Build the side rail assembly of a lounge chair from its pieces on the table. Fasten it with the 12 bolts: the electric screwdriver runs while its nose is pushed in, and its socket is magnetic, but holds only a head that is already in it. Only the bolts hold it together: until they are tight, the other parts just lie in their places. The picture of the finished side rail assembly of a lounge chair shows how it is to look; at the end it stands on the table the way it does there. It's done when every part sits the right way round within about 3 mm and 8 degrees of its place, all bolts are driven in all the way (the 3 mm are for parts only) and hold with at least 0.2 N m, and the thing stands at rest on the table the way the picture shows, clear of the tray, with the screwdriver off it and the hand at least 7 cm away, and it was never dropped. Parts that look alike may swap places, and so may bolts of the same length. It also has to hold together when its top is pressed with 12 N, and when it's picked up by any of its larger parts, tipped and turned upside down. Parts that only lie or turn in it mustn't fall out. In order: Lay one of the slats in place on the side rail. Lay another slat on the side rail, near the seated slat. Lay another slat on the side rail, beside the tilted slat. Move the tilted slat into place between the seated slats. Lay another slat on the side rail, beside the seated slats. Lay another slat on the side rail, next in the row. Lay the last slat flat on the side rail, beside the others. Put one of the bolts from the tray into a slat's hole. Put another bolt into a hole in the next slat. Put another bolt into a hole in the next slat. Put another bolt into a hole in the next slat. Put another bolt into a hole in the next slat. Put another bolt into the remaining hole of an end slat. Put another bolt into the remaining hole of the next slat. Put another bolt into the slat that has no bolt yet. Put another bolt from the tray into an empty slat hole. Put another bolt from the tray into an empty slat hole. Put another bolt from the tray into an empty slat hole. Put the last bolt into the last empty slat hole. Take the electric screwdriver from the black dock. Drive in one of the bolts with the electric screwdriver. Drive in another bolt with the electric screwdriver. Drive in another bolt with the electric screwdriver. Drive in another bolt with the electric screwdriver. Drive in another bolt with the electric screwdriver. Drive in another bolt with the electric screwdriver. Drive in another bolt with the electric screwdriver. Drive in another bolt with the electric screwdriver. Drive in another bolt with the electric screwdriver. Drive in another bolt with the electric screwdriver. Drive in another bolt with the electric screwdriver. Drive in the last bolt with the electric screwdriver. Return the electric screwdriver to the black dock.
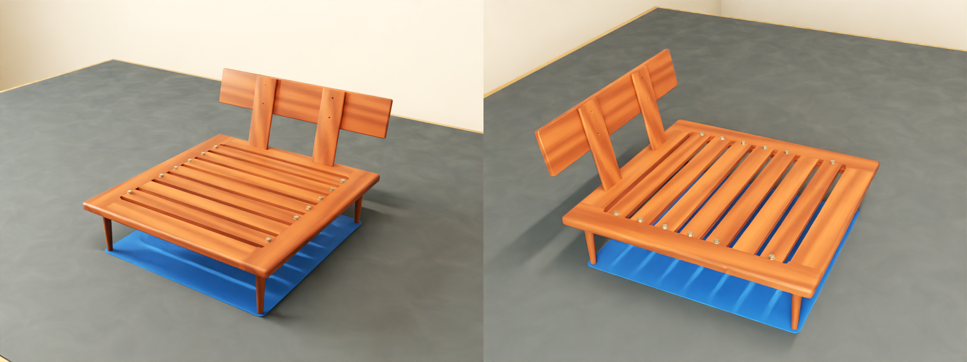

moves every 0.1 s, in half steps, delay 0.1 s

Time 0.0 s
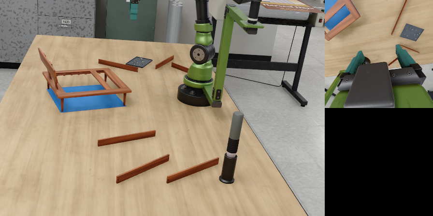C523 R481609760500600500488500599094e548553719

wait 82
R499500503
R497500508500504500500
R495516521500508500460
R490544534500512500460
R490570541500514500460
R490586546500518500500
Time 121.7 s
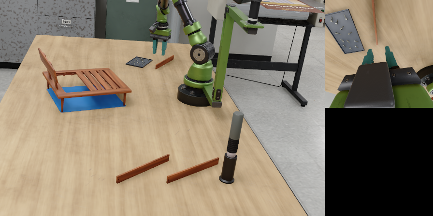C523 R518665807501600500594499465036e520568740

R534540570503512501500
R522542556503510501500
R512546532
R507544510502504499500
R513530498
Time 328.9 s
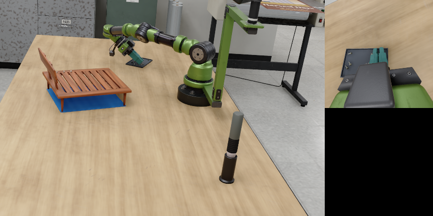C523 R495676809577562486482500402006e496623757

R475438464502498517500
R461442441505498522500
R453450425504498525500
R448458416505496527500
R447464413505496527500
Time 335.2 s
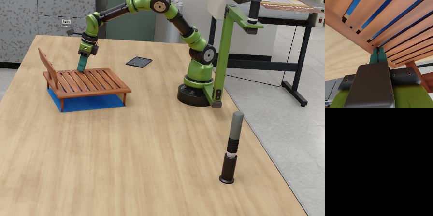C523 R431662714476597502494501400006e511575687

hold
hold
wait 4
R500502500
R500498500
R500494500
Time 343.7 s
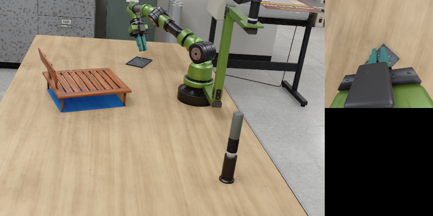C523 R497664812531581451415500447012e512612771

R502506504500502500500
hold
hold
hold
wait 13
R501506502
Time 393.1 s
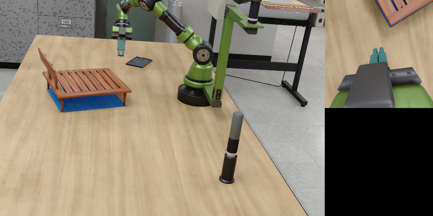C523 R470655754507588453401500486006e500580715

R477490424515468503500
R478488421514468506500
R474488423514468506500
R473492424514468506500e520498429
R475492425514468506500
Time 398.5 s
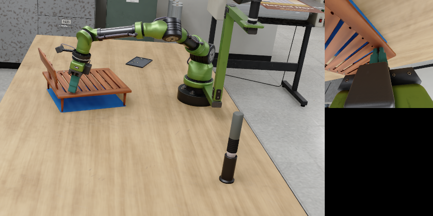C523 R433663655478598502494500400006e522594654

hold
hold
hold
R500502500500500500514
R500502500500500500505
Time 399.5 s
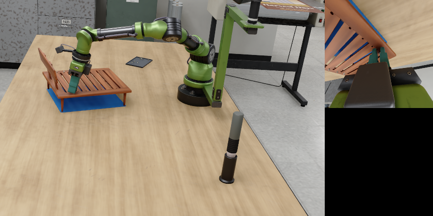C523 R433663655478598502494500400011e522594654

hold
hold
hold
hold
hold
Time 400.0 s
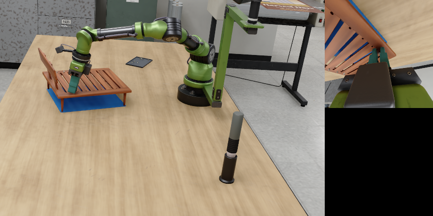C523 R433663655478598502494500400011e522594654

hold
hold
hold
hold
hold
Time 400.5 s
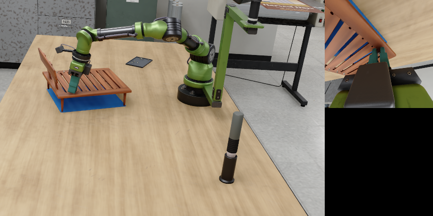C523 R433663655478598502494500400011e522594654

hold
hold
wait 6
R500498500
R500488500
R502474504499502498500
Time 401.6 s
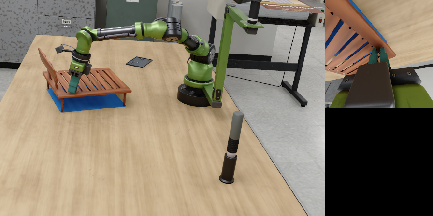C523 R433663655478598502494501400011e522593654

R508464525500508496500
R515462551501514493504
R522470574498518492500
R525480588498522492500
R528486595499524489500
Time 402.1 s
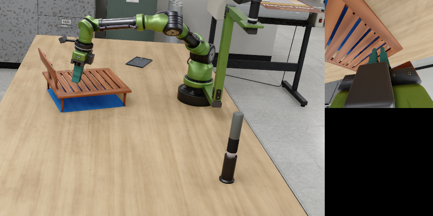C523 R437654668483599503483500401011e523586659

R530492595499524489500
R530494595497524490497
R534494593497524490500
R535494595496526488500
R534498597496526488507
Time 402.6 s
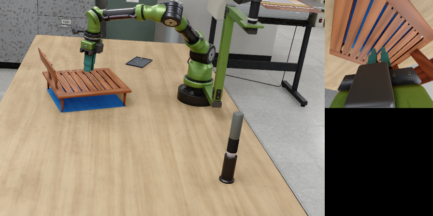C523 R445652693493600503461500408015e520580666

R529502597495526489500
R524504596495526491500
R527504596495526491500
R529506597493526490500
R532504598493526490500
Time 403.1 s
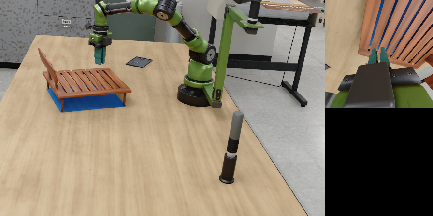C523 R454653720503600498439500421012e512578678

R532500598494526492500
R529500597494526492500
R528502595494528492500
R528504595492528493500
R529506597490526494500
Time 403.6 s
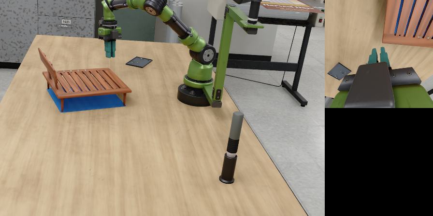C523 R462653746509599489421501439012e502579695

R530506595490526494500
R532506594493526495500
R533508595491526496500
R530506599491526496500
R528508598491524496500
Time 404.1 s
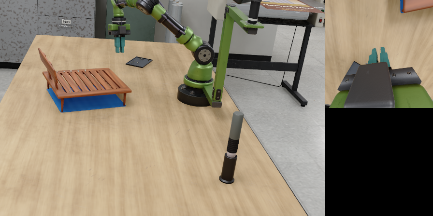C523 R471655773510597477408500460012e496585719

R527510596490524498500
R527510596490526498500
R524512596492524497500
R521518595492522497500
R521524590491522500500
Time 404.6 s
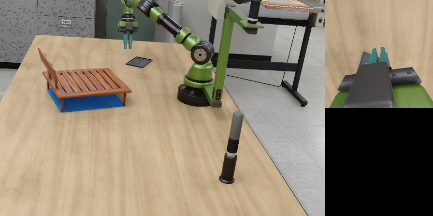C523 R478658799507594466402501482012e499596748

R520528575493520499500
R514530558496516500500
R507528537496512502500
R505522518498508501500
R501512506
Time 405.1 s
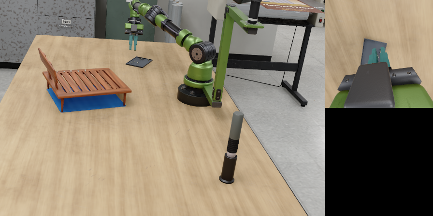C523 R482665815502592460400500497012e507608765

R499504503500500500500
hold
hold
hold
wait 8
R500504500500500500503
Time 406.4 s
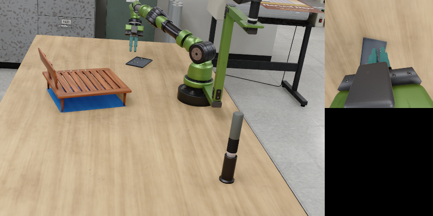C523 R482666815501592460400501498012e507608766

R500516500
R500532500
R500546500500502500500
R500550500500502500503
R500542500500502500495
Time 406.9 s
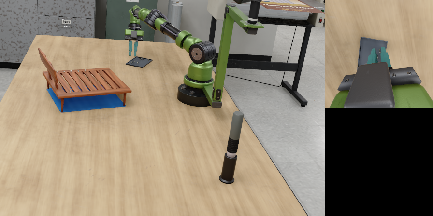C523 R482675816501591460400500499016e506613766

R501532502
R501522502
R500514500
hold
hold
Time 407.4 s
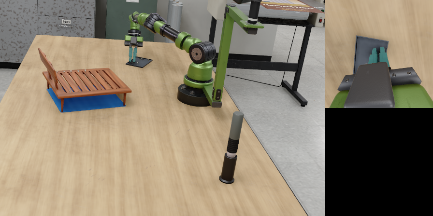C523 R482681816501591460400501499010e505615766

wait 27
R500500500500500500490
hold
hold
hold
hold
R501494502500502500500
R501486502500508500500
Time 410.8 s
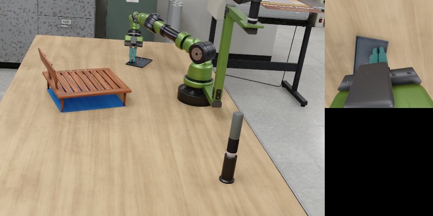C523 R482681816501591460400501499006e505615766

R500488500500514500500
R499496498500518500500
R498498496500526500500
R498498496500532500500
R498500496500534500500
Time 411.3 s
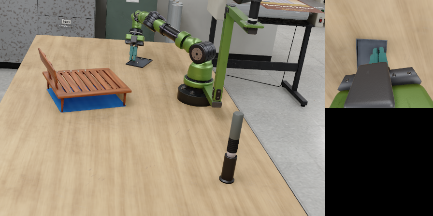C523 R482679815493591460402500517006e504612764

R500500496500536500500
R500500496500536500500
R499502494500536500500e480504479
R498502496500532500500e477516478
R499500498500526500500e482520482
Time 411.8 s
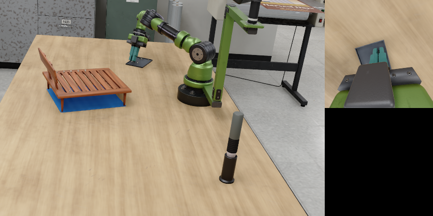C523 R482679814480592465413500549006e499612758

R500502500499520498500
R499504498499516498500e488516490
R499508498500512500500
R500512500501508502500e492520493
R500510500500504500500
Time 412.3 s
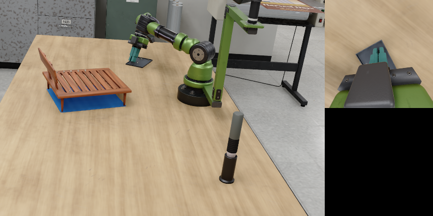C523 R482680814475592468422500563006e496616755

hold
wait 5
R500502500500500500515
R500502500500500500506
hold
hold
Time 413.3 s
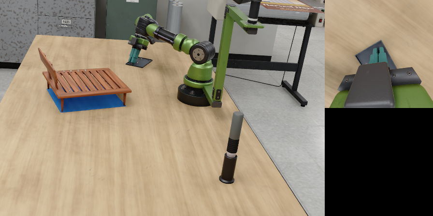C523 R482681814475592469423501563008e496617755

hold
hold
R500500500
R499498498496500505500
R499498498491500509500
R499496498486500512500
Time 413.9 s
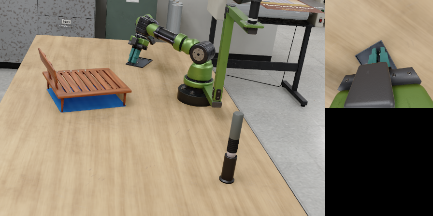C523 R482681814472590466423500564012e497617757

R498494496481500516500
R499494498478500518500
R500496500476500519500
R500498500475500522500
R500500500477500521500
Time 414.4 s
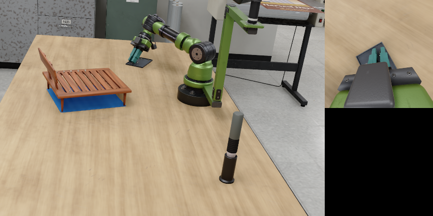C523 R481680813458575448423500563012e506617768

R501500502481500516500
R501498502484500513500
R501500502488500508500
R501500502494500505500
hold
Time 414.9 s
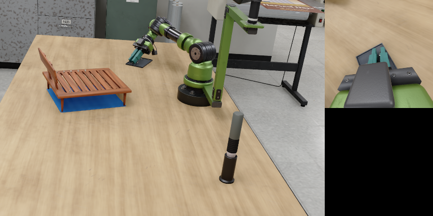C523 R481680813451562439423500563012e514620774

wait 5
R500500500500500500488
hold
hold
hold
hold
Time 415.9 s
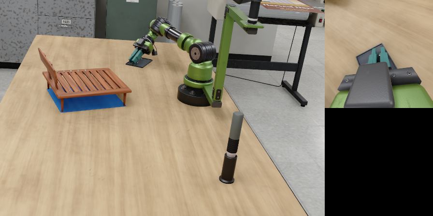C523 R481680813450562439423500563006e514620774

hold
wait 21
R500490500
R500474500502498499500
R498458483504488495500
R493448459508476494500
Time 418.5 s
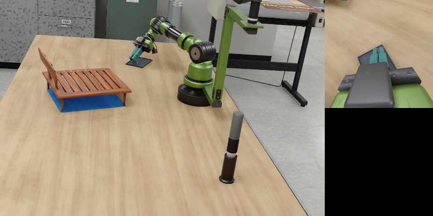C523 R481674812453564439420500561006e513616773

R489448438512470492500
R488456428513468491500
R490466422514466493500
R489474420514464493500
R486476420514464493500
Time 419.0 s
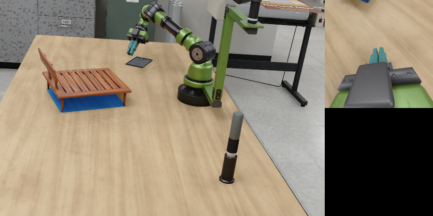C523 R478663793476574437406500535006e503599756

R484474421515464495500
R485478422516466496500
R486482424514466497500
R488484423514466497500
R487486421515466499500
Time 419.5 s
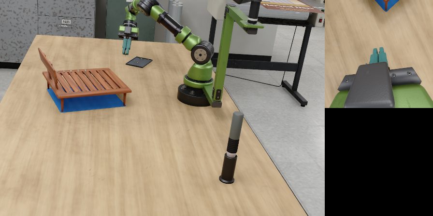C523 R474658772498583445400500503006e497588733

R485486422516466501500
R485486427516466501500
R486486429516466501500
R485486431515466503500
R483488432514468506500
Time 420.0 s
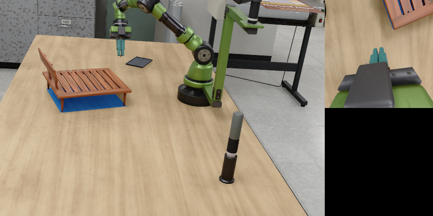C523 R470654752512591461404500471006e499580709

R482492430514468506500
R482494429514466506500
R481494427514466506500
R480494425513468507500
R480494425512468510500
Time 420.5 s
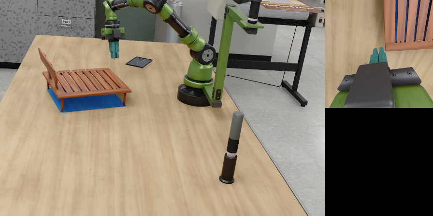C523 R465652732516596478418501443006e507577690

R480494425512466510500
R479494428512466510500
R479496428511468512500
R480500425509468513500
R478502421509466513500
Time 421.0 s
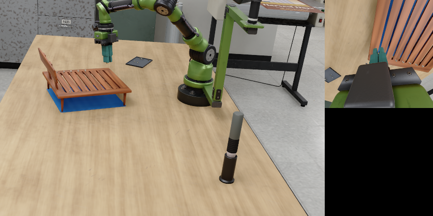C523 R459651712510599493440500420006e517575676

R477502420509466513500
R476500422507468514500
R473498426505468515500
R473498424505466515500
R474496419505466515500
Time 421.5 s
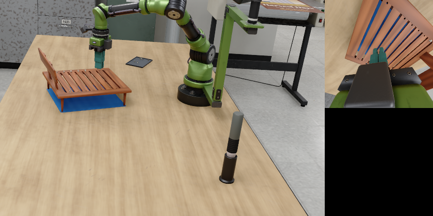C523 R452651691497600501468500405006e526576667

R474500414504466516500
R474504414502466517500
R476510413502468517500
R477512411501468515500
R479522423500470513500e507508487
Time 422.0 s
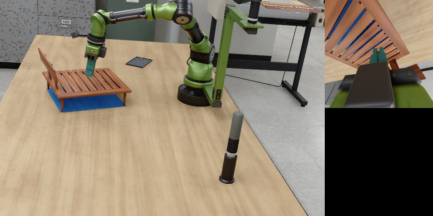C523 R445652667482598501499501400006e531579660

R483532441499476512500e499498503
R489534465498484510500
R495528489498492505500e494494510
R500518500
hold
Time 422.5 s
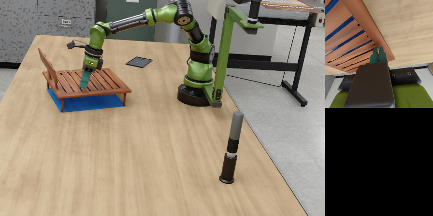C523 R443660659476597498512500401006e530578661

R500500500
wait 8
R498500501
R494502501
R488506499
R488506499
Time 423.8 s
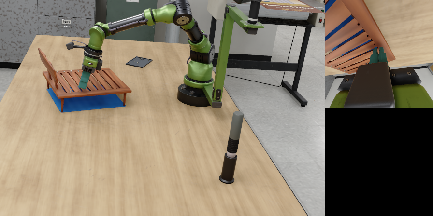C523 R441660659476597498512500401006e529579661

R493506499
R496506500
R497506499
R500504500
R501504502
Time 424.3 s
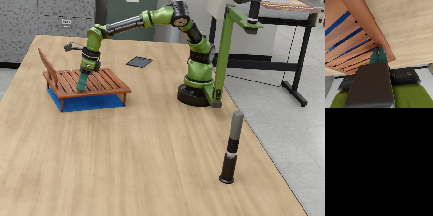C523 R440662659476597498512500401006e527581661

hold
R500502500
R500504500
hold
hold
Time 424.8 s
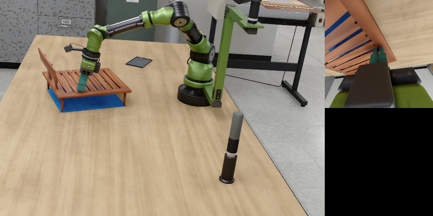C523 R440663659476597498512500401006e527581661

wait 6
R502502499
R501504502
R501504502
R501502502500500500514
R500500500500500500505
R500500500
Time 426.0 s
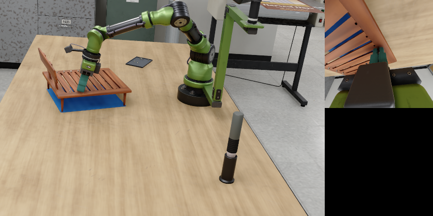C523 R440663659476597497512500401006e527581661

hold
hold
hold
hold
hold
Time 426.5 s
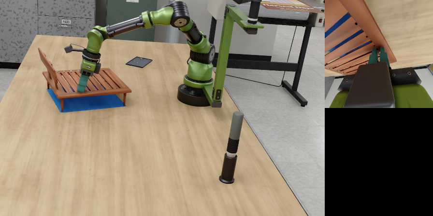C523 R440663659476597497512500401011e527581661

hold
hold
hold
hold
hold
